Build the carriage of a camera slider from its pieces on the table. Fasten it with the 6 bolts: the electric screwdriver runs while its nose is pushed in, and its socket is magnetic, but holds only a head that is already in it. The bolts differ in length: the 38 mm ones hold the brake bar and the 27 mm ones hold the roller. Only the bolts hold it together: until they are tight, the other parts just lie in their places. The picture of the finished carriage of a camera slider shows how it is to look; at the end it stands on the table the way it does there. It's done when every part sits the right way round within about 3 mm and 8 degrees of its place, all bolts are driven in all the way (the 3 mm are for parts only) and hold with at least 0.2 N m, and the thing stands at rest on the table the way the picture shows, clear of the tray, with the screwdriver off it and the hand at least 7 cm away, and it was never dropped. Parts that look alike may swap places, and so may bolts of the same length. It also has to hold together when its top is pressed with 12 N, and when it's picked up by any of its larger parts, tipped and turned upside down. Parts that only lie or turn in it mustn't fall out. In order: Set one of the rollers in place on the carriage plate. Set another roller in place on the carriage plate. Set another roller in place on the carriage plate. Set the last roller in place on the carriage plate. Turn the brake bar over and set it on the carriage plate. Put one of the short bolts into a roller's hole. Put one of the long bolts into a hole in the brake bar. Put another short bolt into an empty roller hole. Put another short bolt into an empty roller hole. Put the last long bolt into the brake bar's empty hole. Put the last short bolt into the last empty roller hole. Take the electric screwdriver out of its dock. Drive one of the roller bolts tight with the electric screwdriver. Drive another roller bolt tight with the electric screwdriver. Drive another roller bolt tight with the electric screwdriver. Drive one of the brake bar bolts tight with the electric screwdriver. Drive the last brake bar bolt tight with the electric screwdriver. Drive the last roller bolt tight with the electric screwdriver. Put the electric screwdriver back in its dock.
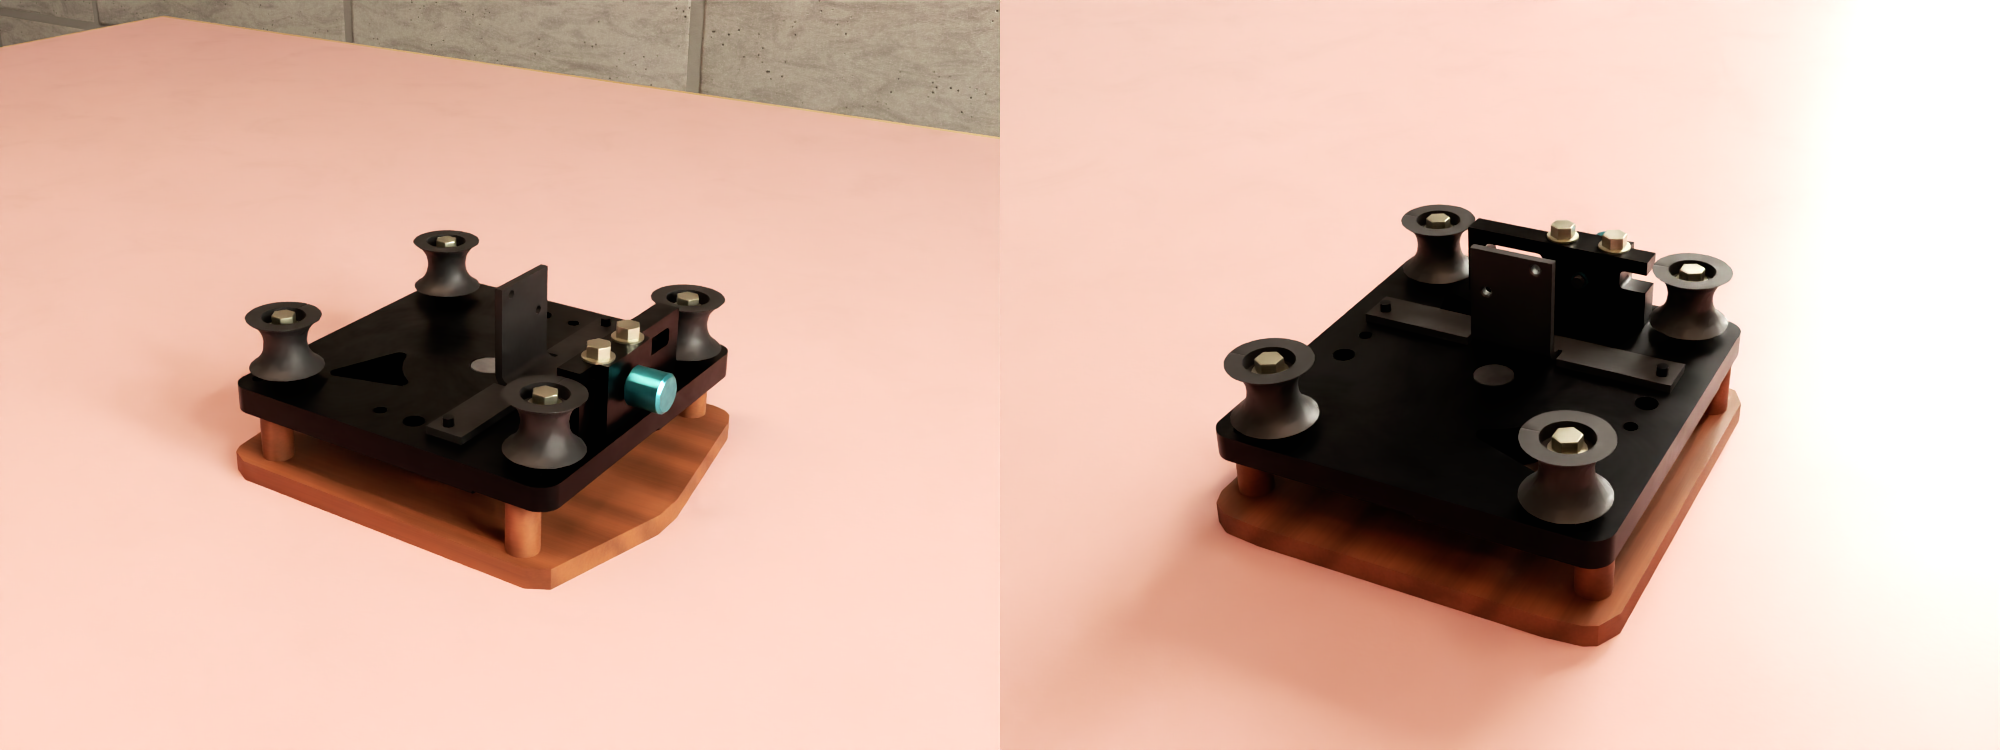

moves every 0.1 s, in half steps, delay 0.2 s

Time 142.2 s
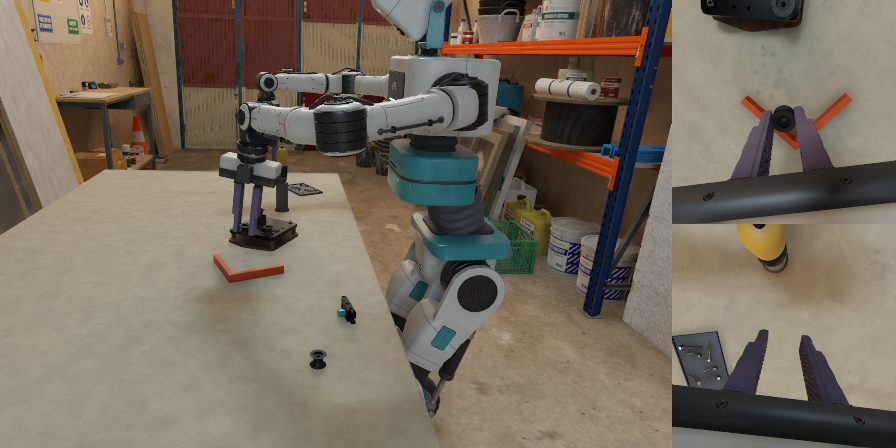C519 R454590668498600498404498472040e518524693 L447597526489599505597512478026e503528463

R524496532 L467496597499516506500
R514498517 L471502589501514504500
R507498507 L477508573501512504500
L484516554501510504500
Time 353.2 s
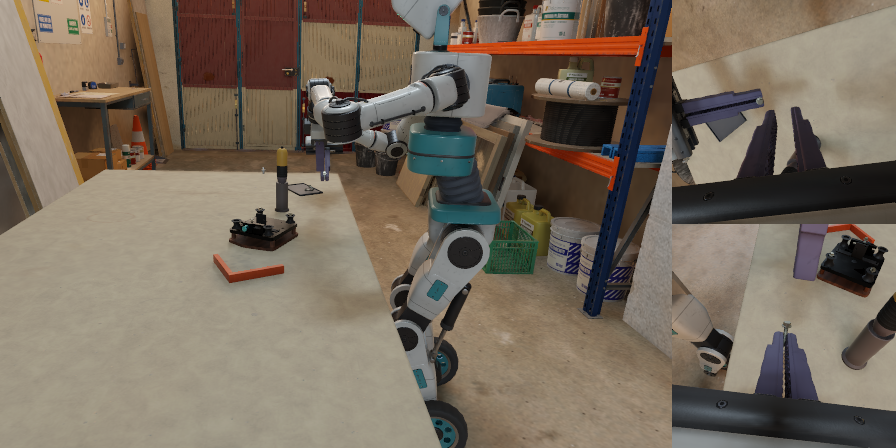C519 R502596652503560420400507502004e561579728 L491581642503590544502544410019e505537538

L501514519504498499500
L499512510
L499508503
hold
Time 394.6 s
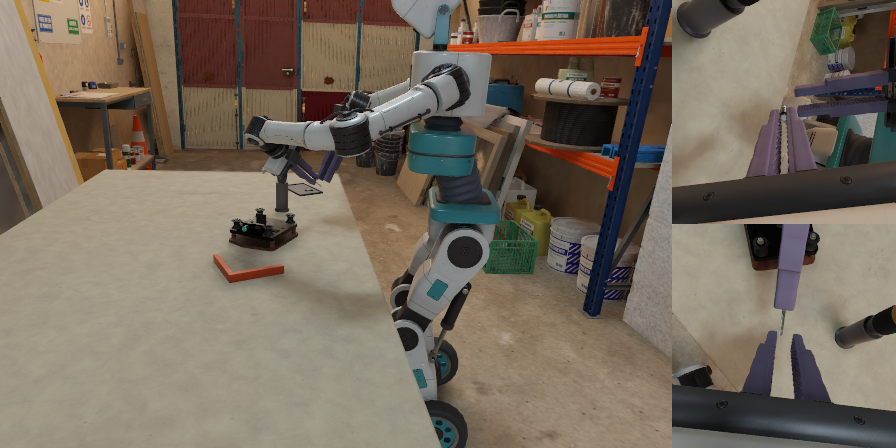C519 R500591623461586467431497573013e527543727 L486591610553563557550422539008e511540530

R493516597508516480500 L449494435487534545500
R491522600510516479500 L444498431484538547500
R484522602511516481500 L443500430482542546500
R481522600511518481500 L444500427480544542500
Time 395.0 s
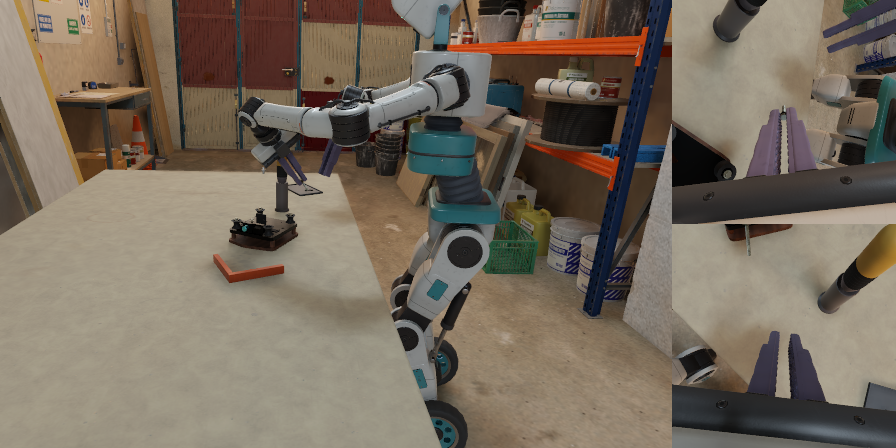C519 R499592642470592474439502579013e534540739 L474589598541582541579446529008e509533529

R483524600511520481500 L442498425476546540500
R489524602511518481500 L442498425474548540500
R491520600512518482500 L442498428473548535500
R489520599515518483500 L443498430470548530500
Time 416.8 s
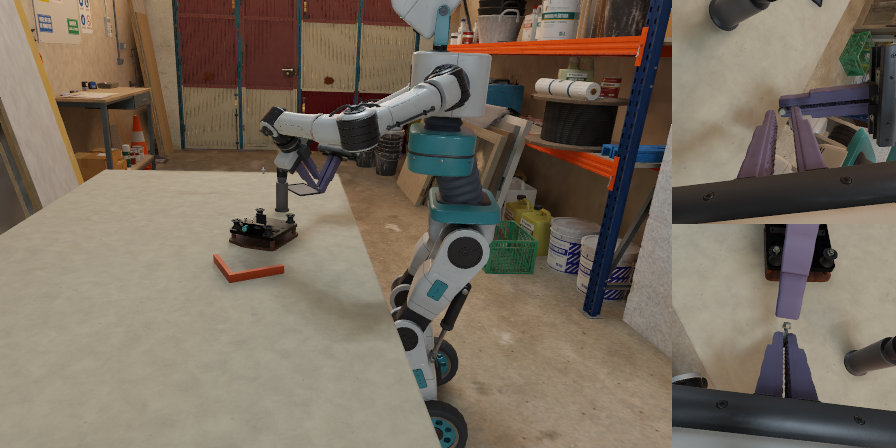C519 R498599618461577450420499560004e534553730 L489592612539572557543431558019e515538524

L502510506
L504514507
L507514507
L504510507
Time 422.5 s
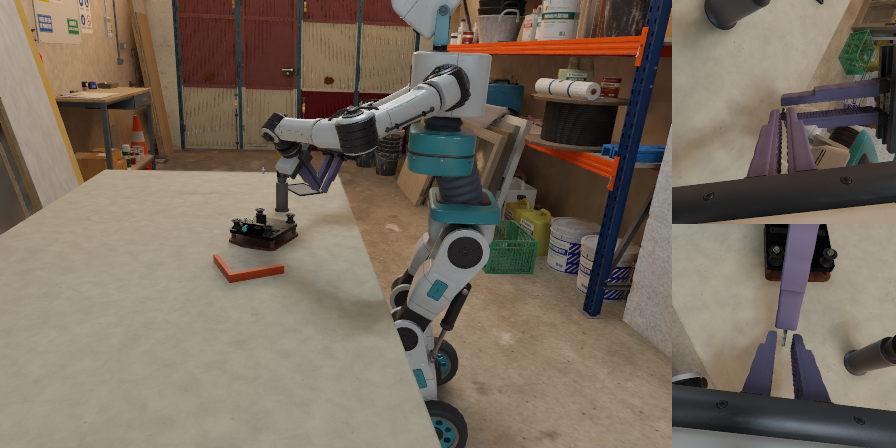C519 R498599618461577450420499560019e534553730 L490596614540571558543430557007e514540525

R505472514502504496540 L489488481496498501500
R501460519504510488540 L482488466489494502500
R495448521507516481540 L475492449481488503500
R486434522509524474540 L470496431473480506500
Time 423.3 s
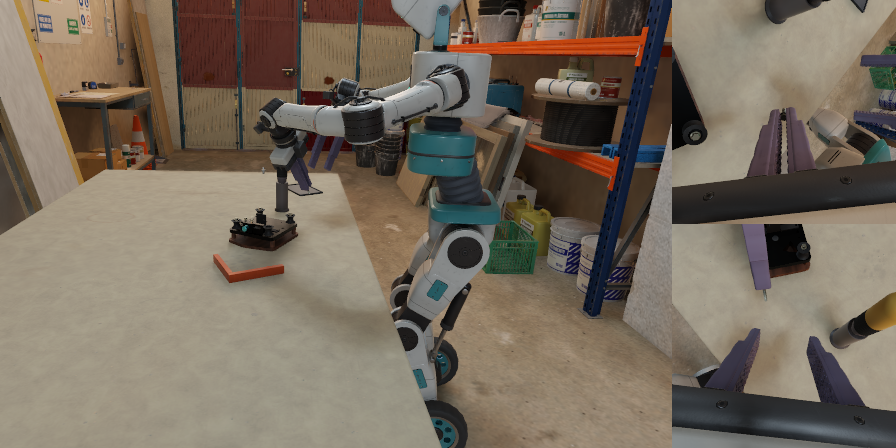C519 R494578625471589464437511577060e523536724 L482592595525586545534449579007e519530517

R447444529524546467500 L456496399465464519500
R442462532524544472500 L459498400467462522500e528474474
R442480529522540478500e483444439 L460500404470462523500
R447490526519532485500 L461500413474466522500
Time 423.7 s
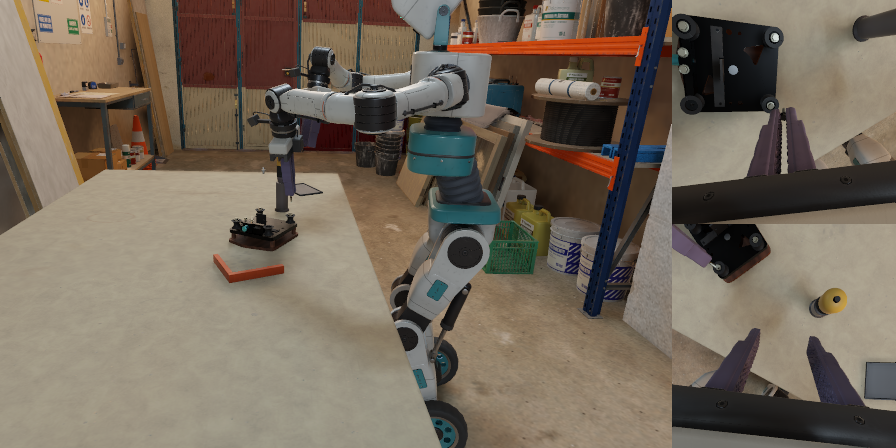C519 R482565629487598484467511594060e516524713 L474590576505597525517474595007e523526512

R458494521514522493500 L470504426479472519500
R475502512509512496500 L478514445484480516500
R486502507504506499500 L487516466491486511500
R492502503 L493518483494492506500
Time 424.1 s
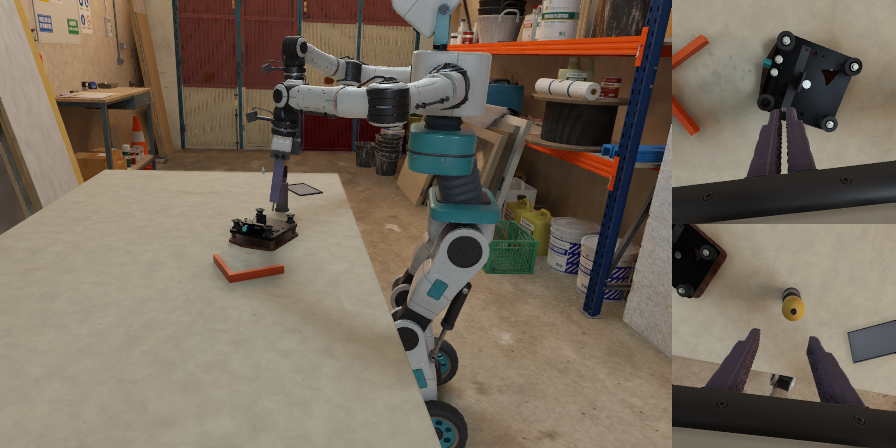C519 R470563634499600500492500600060e513515700 L467590558485599504494495600007e529522507

L497516495
L499512498
hold
hold
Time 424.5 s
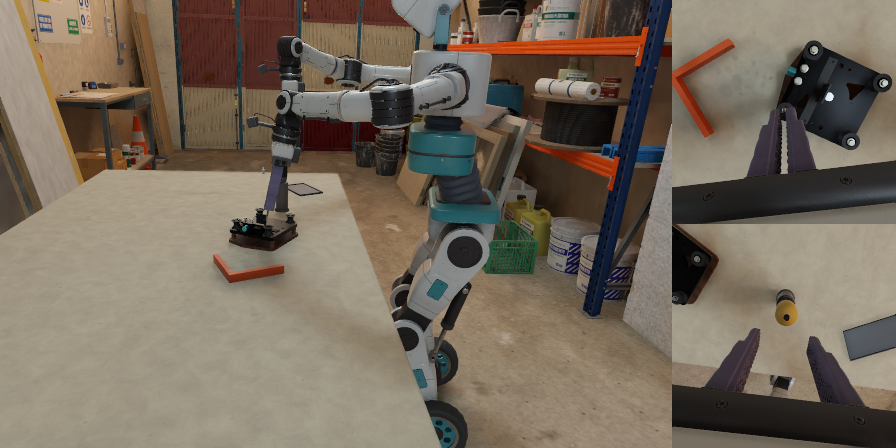C519 R468563635500600502494498600060e513514698 L465594553479598498487499599007e530523507

hold
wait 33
R497502499 L501502502
R493504500 L501506502502500499500
R487516499 L504512502502500496500
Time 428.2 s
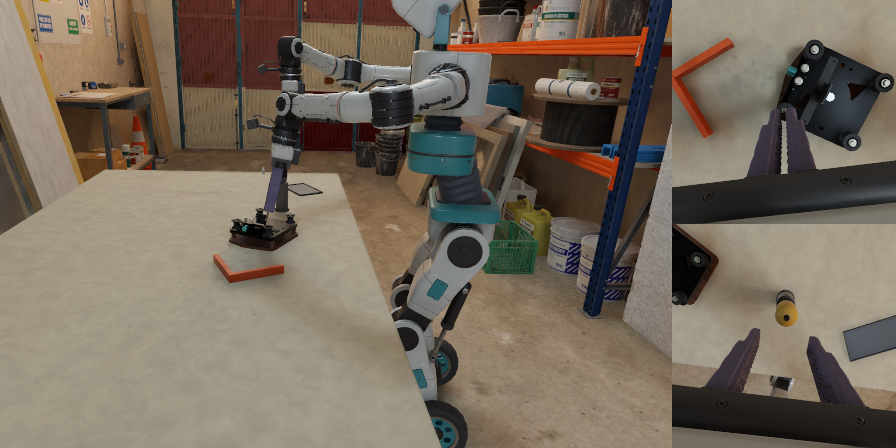C519 R467563635500600502494498600060e513514698 L465594553479598498487499599007e530523507

R481530501 L504518502501500494500
R478542500 L504520502502500496500
R480552499 L503514501
R487558499e499522496 L502510499
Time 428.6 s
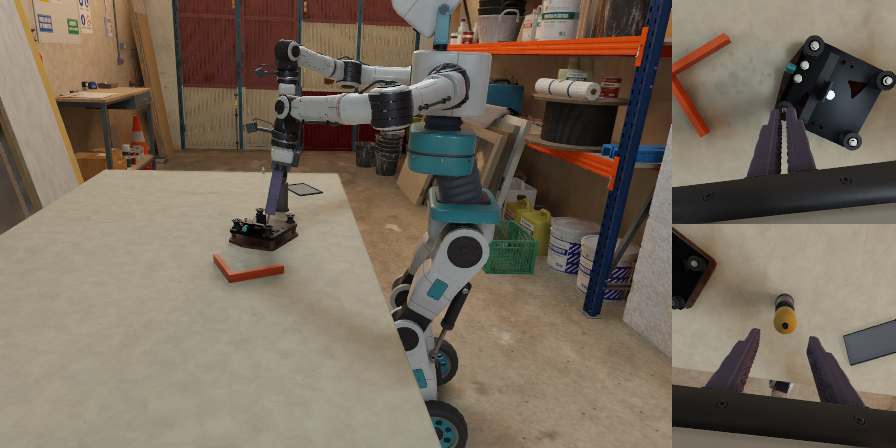C519 R465567635500600502494498600060e513516697 L466597553482598499487499599007e529524507

R495562496 L500508500
R498562497 L499506503
R502560499
R503550501 L501502502
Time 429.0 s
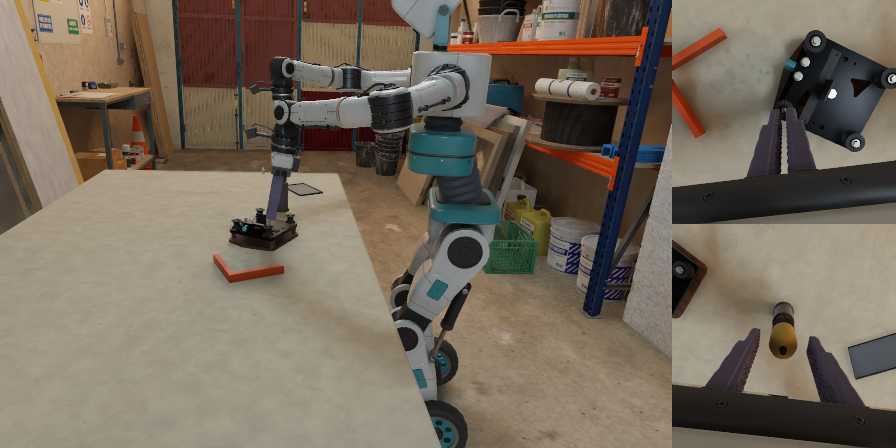C519 R462579635500600502494498600060e513521695 L466600553483598500487498599007e530525507

R502538499 L502502499
R500524500 L502500496
R498512501 L502500496
R500506500500500500460 L502500499
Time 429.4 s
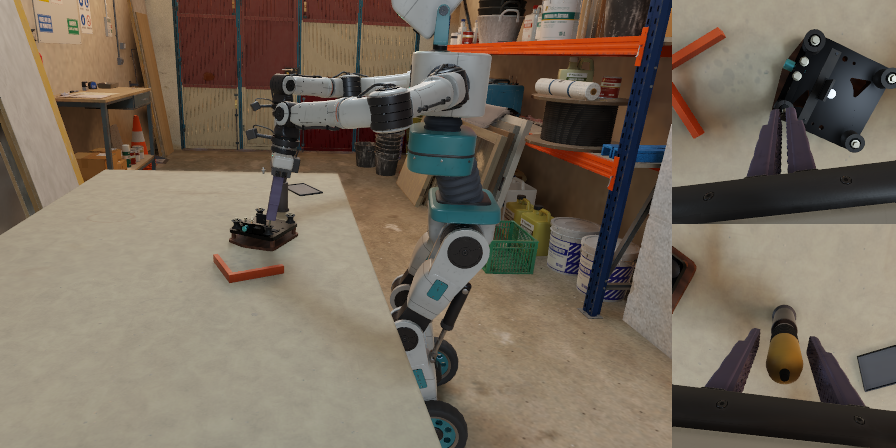C519 R462591634500600502494498600060e514527696 L466600554482598500487498599007e530525507

R500502500500500500460 L503502501
R500500500500500500460 L502502503
L502500506
L502498503501500497500
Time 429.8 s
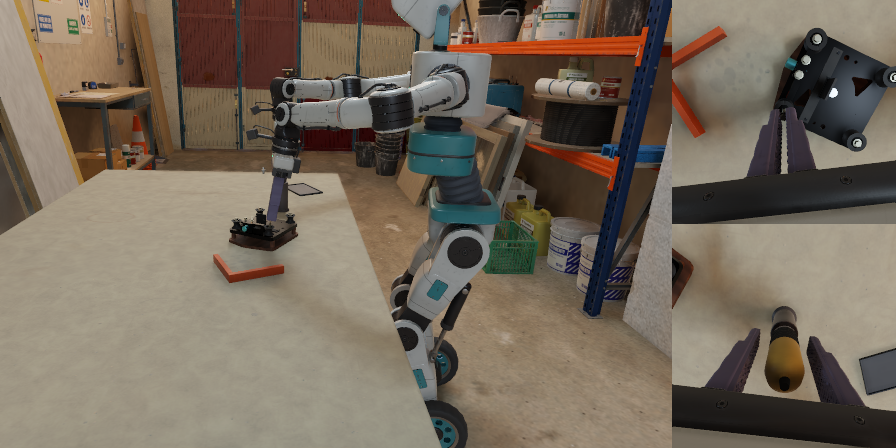C519 R462593634500600502494498600060e514528696 L467601553482598500487498599007e530525507

R500500500500500500460 L500500500501500494500
R500500500500500500490 L498500497501500490500
R500500500500500500490 L497500495501500487500
R500500500500500500490 L497500495501500487500
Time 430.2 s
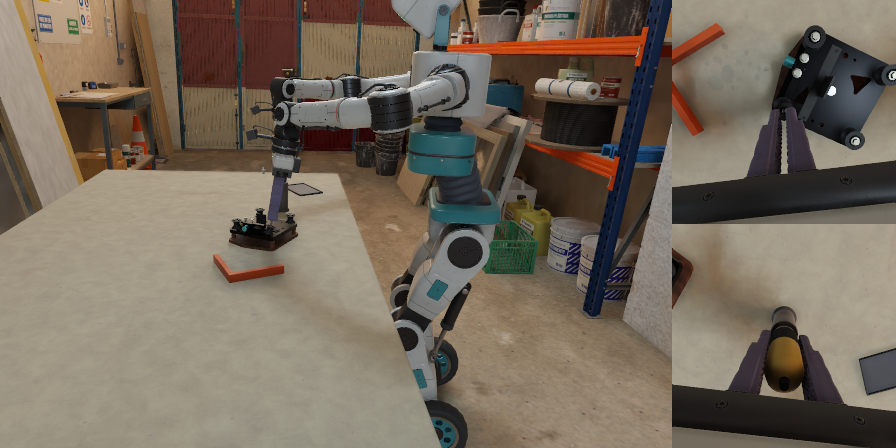C519 R462592634500600502494498600034e514528696 L467600554486599500487498599007e528526508

L494502499501500487500
L493502500502500484500
L492502498502500484500
L493502500502500489500
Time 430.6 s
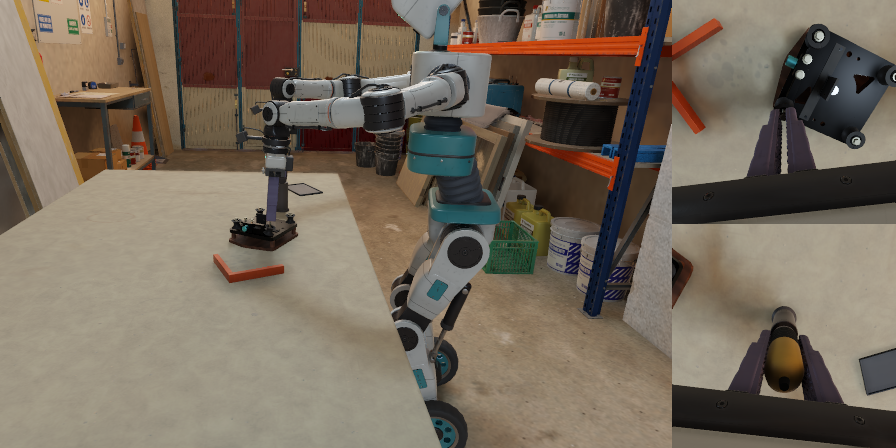C519 R462592634500600502494498600034e514528696 L466600553496600501487498599007e524526511

L497504499
hold
hold
hold
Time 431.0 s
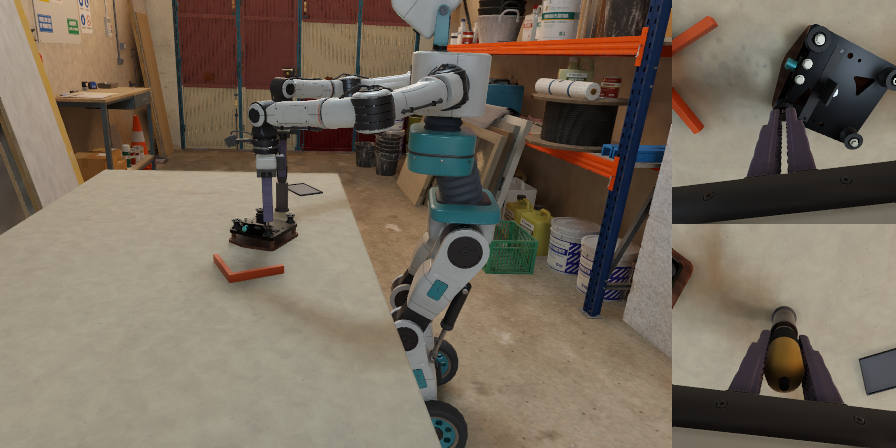C519 R462592634500600502494498600034e514528696 L465601553503600503487498599007e521527514

hold
hold
hold
hold
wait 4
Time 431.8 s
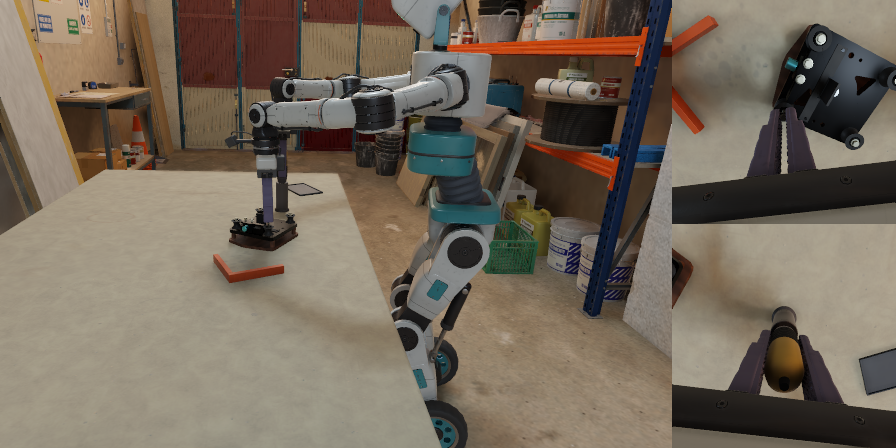C519 R462592634500600502494498600034e514528696 L465601553503600503487498599007e522527513

hold
hold
hold
hold
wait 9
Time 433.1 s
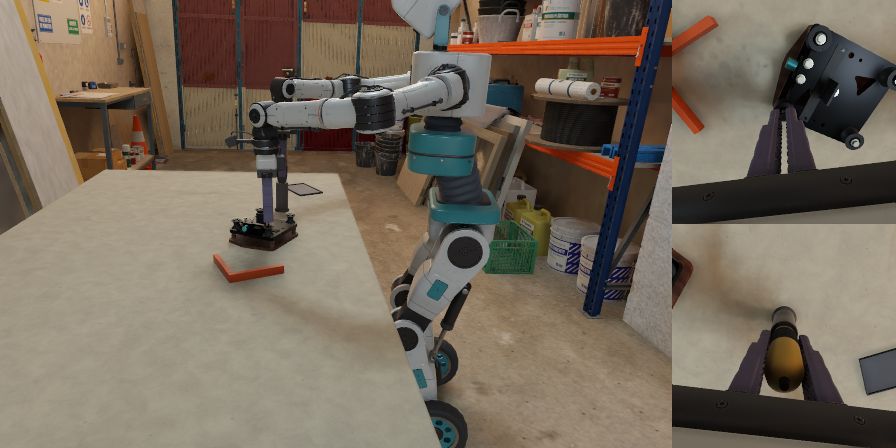C519 R462592634500600502494498600034e514528696 L465601553503600503487498599007e522527513

hold
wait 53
R500496500 L500502500
R500492500 L501506502
R500480500 L501508502
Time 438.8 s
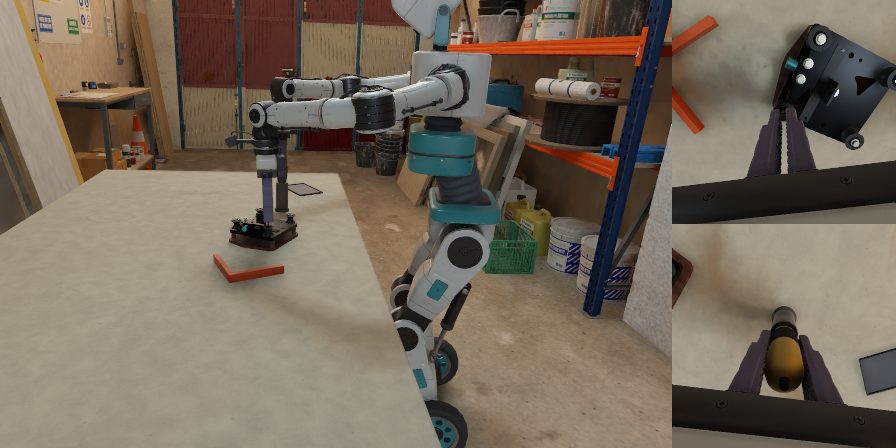C519 R462592634500600502494498600034e514528696 L465601553503600503487498599007e522527513

R502466499 L501508502
R498450501 L500508500
R495440503 L500508500500500500514
R498432501 L500504500500500500510
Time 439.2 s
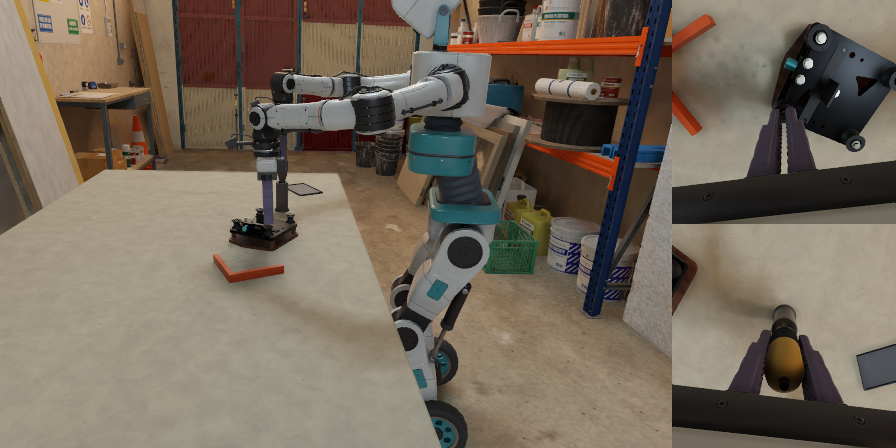C519 R462587634500600502494498600034e514527696 L465603553503600502487498599007e521527514

R502426499e498456494
R503426501 Le498496501
R506430506e500460500
R517440515 Le500506500
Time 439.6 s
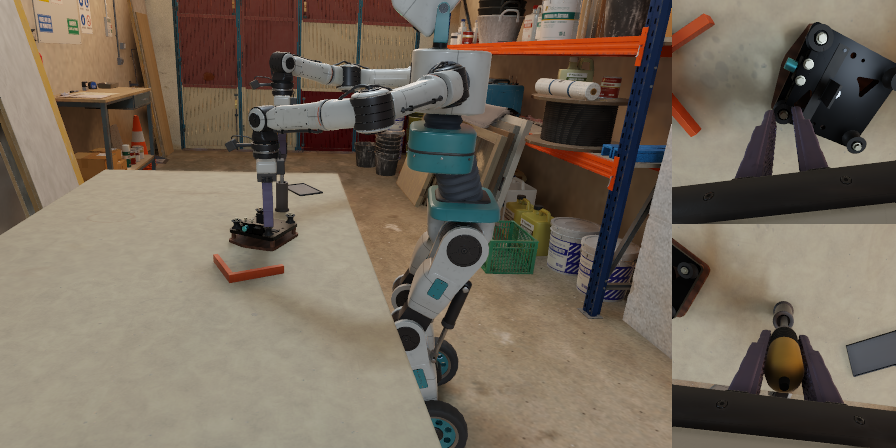C519 R462572635500600501494498600034e513519695 L465603553503600503487498599021e521527514

R527444525
R545460538 L500496500
R560480546e515482576 L502498499
R567488556e523472588 L498488501
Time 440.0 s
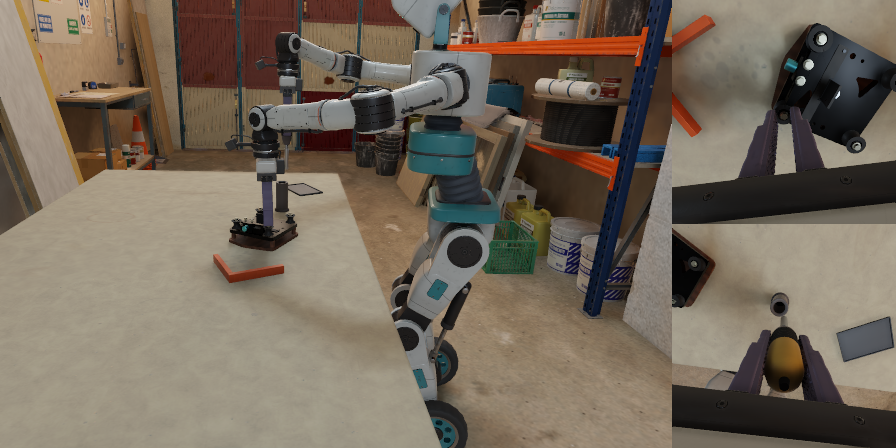C519 R468559640499600501494498600034e514511704 L465603553503600502487498599017e521527514

R575490565e531474592 L501480502
R577492568e539476590 L502470503500502500500
R577496568 L505462504500502500523
R575494565 L511452509500506500500
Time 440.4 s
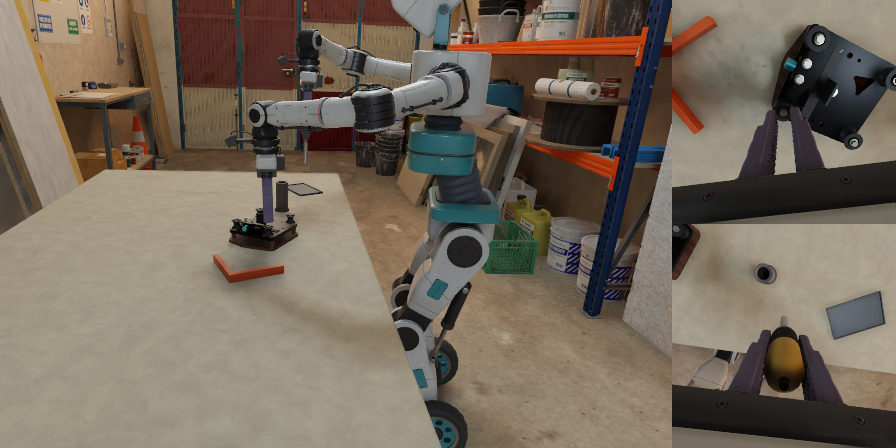C519 R482557652498600501494498600034e519506719 L465600553503600503487498599017e521526514

R575494565e546498572 L520446515500512500500
R574494566 L531444528500518500500
R574492566 L539446536500522500500
R571494566 L547450541500528500500
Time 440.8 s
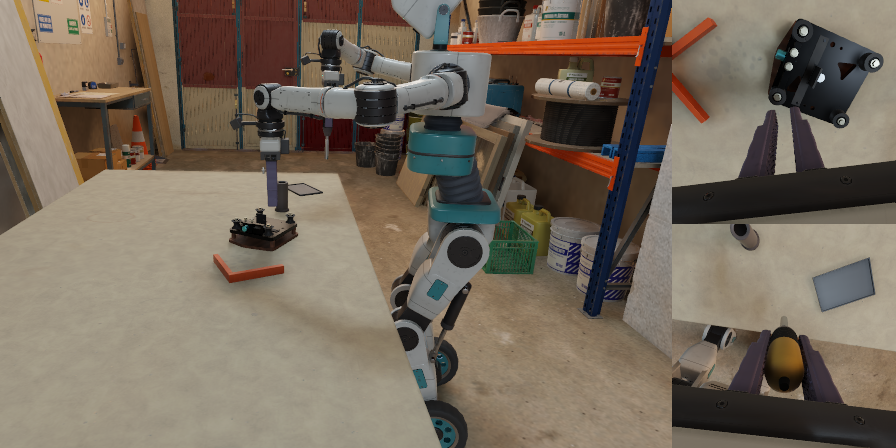C519 R501556668499600501494499600034e533505741 L469587557503600502496498600038e523522512

R566494562 L552452545500532500500
R555496550 L557454549500534500500
R540498538 L561452551500534500500
R526500524 L559450552500534500500
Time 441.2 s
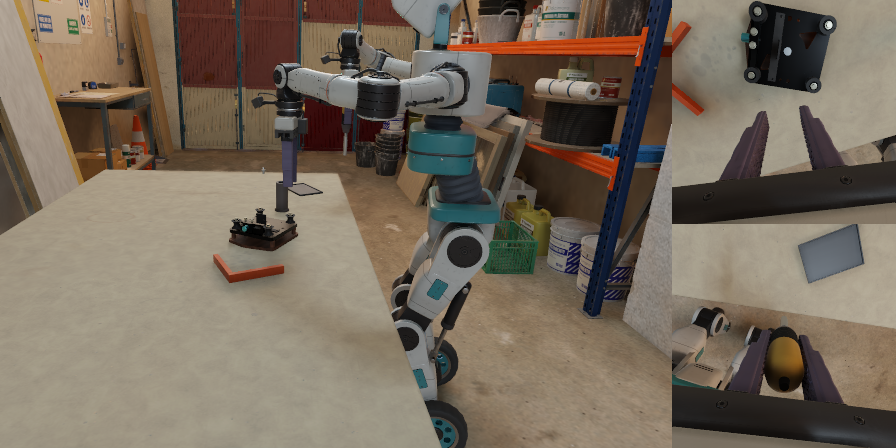C519 R514555680499600501494499600034e543507752 L478578565502600502516498599040e523520511

R513500513 L558450550500534500500
L558450550502534499500
R501498502 L556450551502534499500
L552454549500532500500
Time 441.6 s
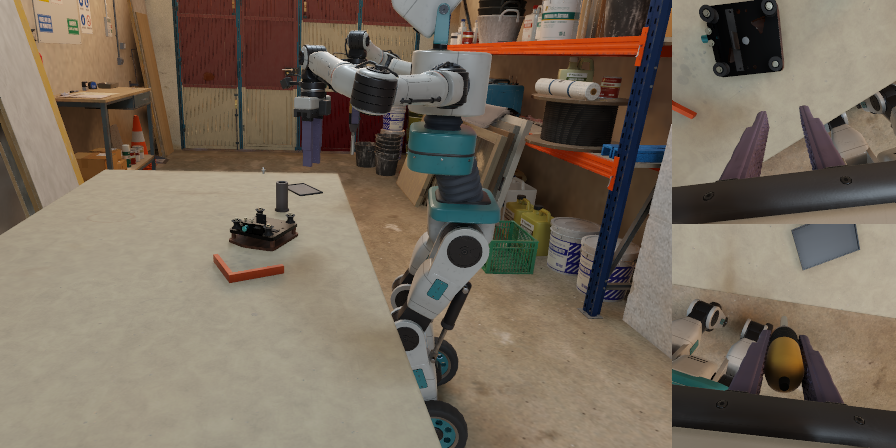C519 R519555684500600502494498600034e550508757 L490566576501600501542499591040e521517513

L546460544500528500500e475474527
L540468534499522498500
L530476523501518497500
L519486514502512499500
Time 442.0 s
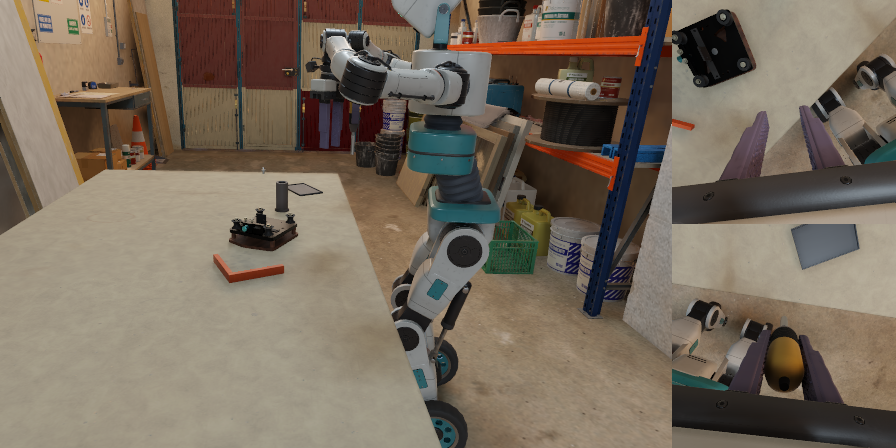C519 R520555684500600502494498600034e551508757 L502556587500600500563500578040e514511520

L510492508e499486503
L505496504500502500500
hold
hold
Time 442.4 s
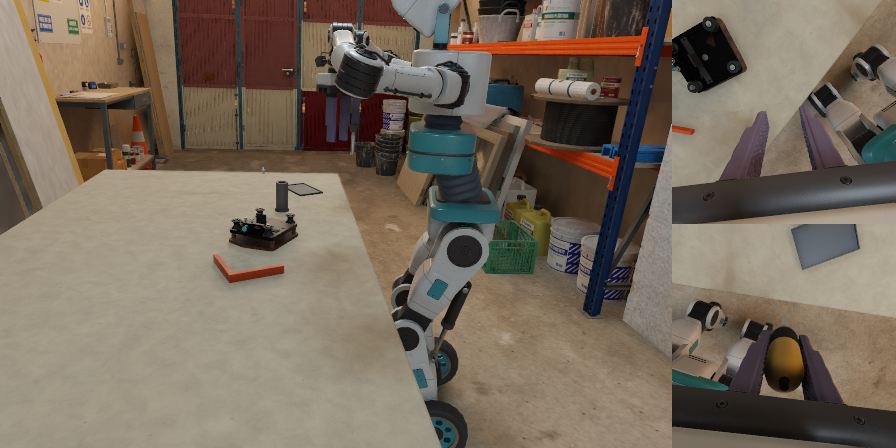C519 R519555684500600502494498600034e551508757 L504554589500600501567499574040e514509521

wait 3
B500500501
R498498497 L501500497500498500500 B501500507
R493498490500498500500 L505500489500496500500 B502500517
R486498483502494499500 L508500480500494500500 B503500529
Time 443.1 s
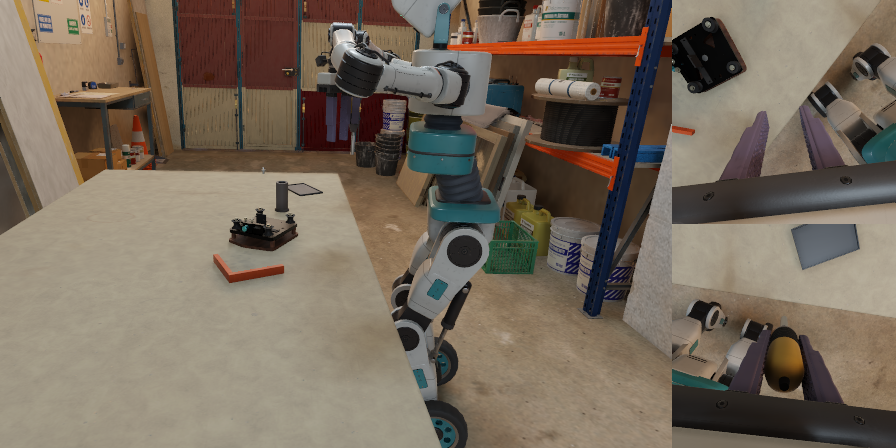C519 R519555684500600502494498600034e550508757 L504554589501600500567499574040e514508521

R483498475502490499500 L513500472500492500500 B503500540
R484498472500490500500 L514500471502490499500 B504500550
R485498474498492501500 L517500474502492499500 B505500558
R488498475498492501500 L516500477500492500500 B506501565
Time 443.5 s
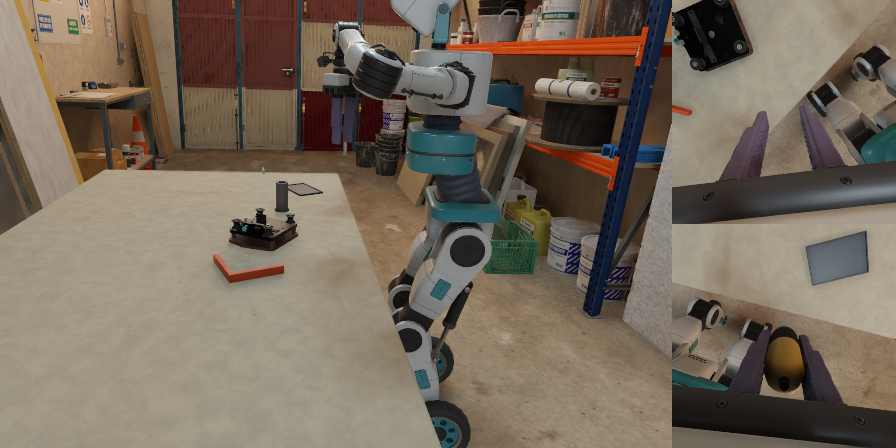C519 R512555675500600502481498598034e535508750 L509554578500600500557500582040e525509512

R490498478500494500500 L514500481500492500500 B507501570
R495498482501494502500 L512500485500494500500 B507500573
R497498488 L510500491 B507500575
R498498494498498501500 L509500496499498498500 B507501576
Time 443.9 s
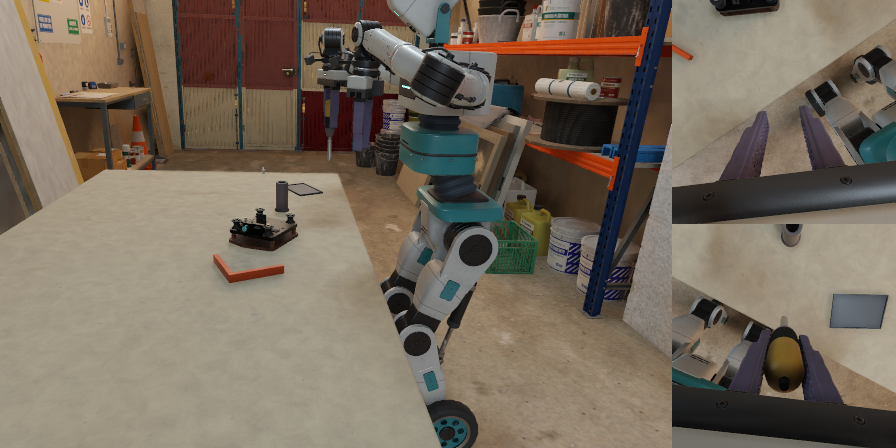C519 R499555649500600502454498589034e498507724 L525554555500600501531499595040e562510495

R499498496 B507501574
R500498500 L498500501 B506500569
R501498509500502500500 L493500504500502500500 B506500564
R501498516500504500500 L488500508500504500500 B505500557
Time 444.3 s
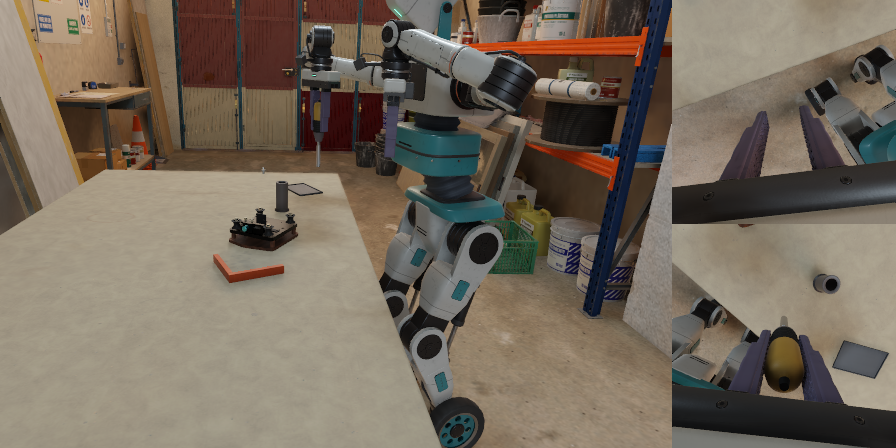C519 R494555628499600501436498576034e481507705 L540554542500600501509499600040e585510491

R500498517500504500500 L486500507500506500500 B504500549
R499498520500506500500 L481500508500506500500 B504500539
R498498526500508500500 L477500508500508500500 B503500528
R496498529500510500500 L472500509500508500500 B502500517
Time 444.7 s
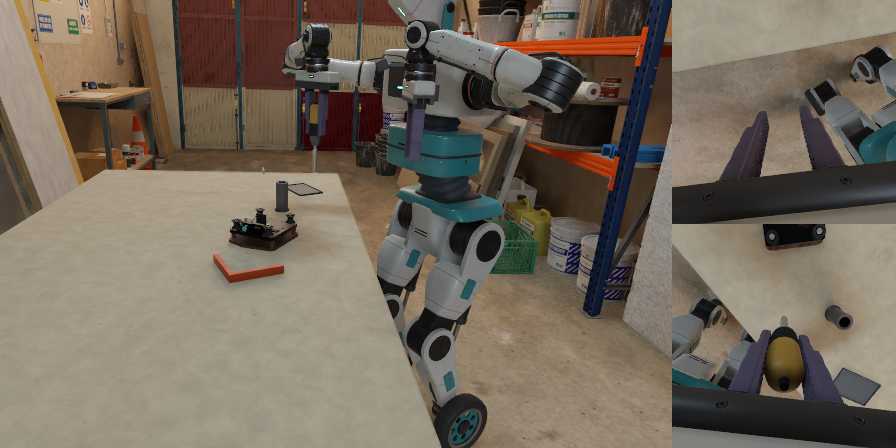C519 R493555613499600501424498565034e467508687 L552554535500600501494499600040e605510492

R497498531500510500500 L470498513498508501500
R498498530500508500500 L473498513498510501500
R498498526500506500500 L480500509500508500500
R499498513502504499500 L488500503
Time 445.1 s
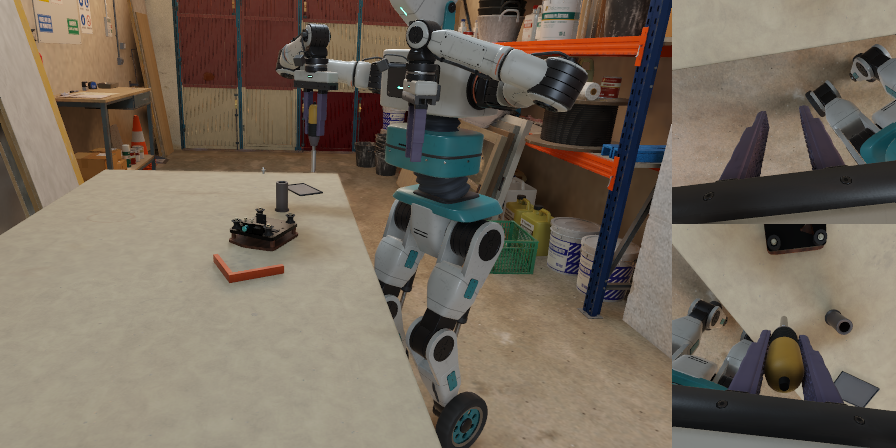C519 R493555613498600501426498567034e464508688 L550554535500600501495499600040e602509493

R499498503 L496500501
R500498500
hold
hold
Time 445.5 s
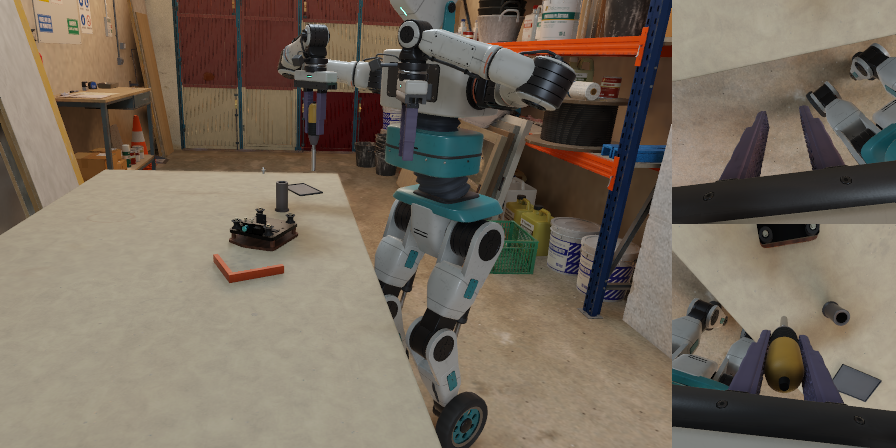C519 R492555616499600502427498569034e465509689 L547554536500600501498499600040e600509493

L500500500
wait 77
R496500498500502500500
R490502492500504500500
R479504483500510500500
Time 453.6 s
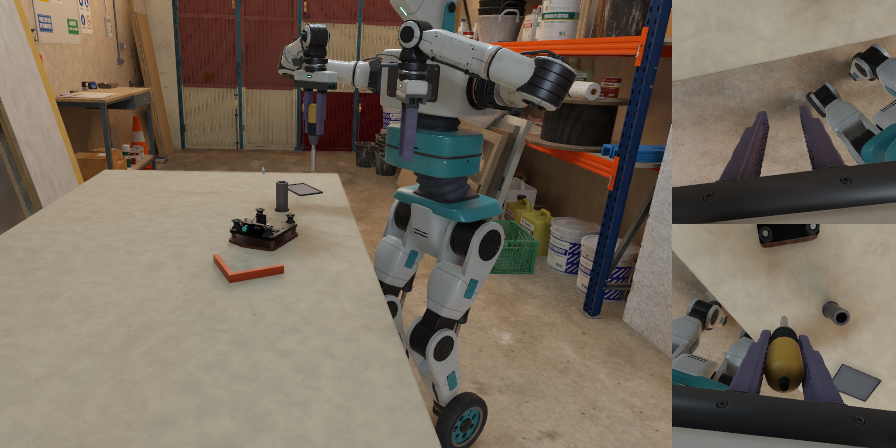C519 R492555616499600502427498569034e465509689 L547554536500600501498499600040e600509493

R465508473500516500500
R450514461498524501500
R440520454498530501500
R433522447499532503500
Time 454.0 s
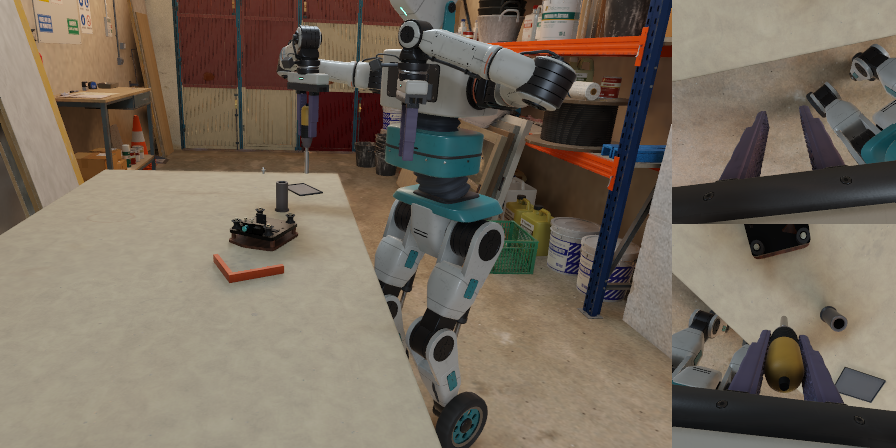C519 R483558609499600502437498577034e464510686 L547554536500600501498499600040e600509493

R429522444499534503500
R431524448498532501500e496502462
R438524455498530501500
R449524464499524503500
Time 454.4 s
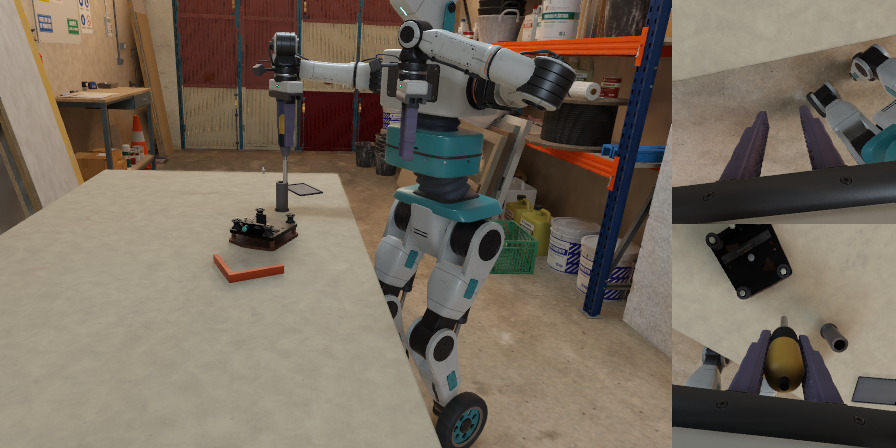C519 R469563598500600502455498589034e462512679 L547554536500600501498499600040e600509493

R462528472499516503500
R477524484498510501500
R488518493
R495512496
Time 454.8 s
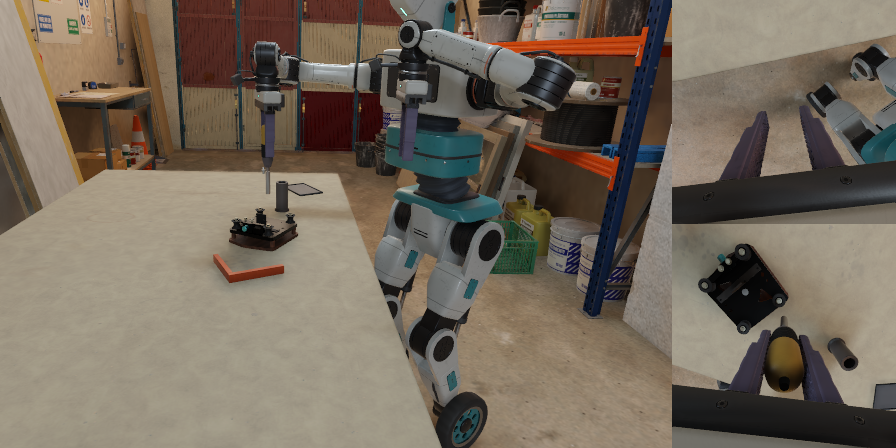C519 R457569591500600502470498595034e462514671 L547554536500600501498499600040e600509493

R498506497
hold
hold
hold
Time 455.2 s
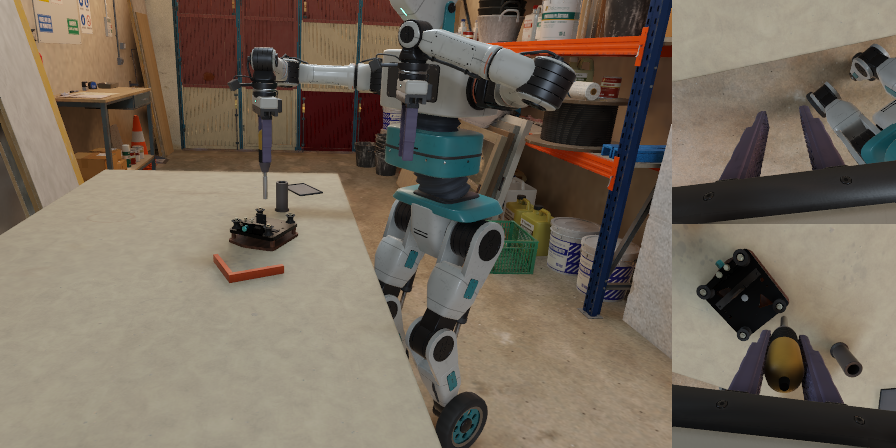C519 R456572590500600502471498596034e462515671 L547554536500600501498499600040e600509493

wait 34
R499502498
R497506495
R492510488
R488514482499500503500
R487516485
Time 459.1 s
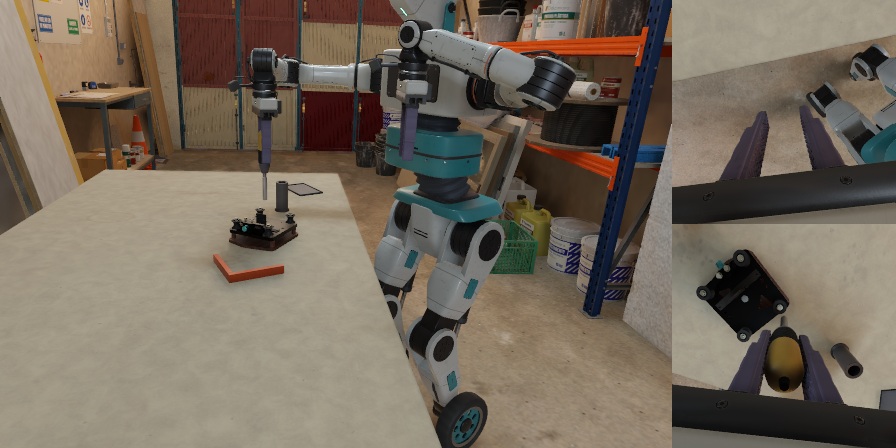C519 R456573590500600502471498596034e462516670 L547554536500600501498499600040e600509493

R489516488
R493512493
hold
R502504499
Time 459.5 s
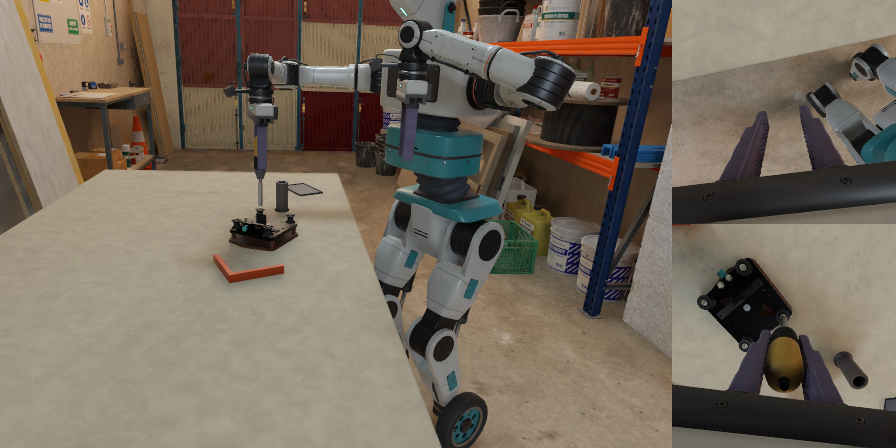C519 R453576586499600502471498596034e462517667 L547554536500600501498499600040e600509493

R503508501
R503510501
R500512500
R498514501
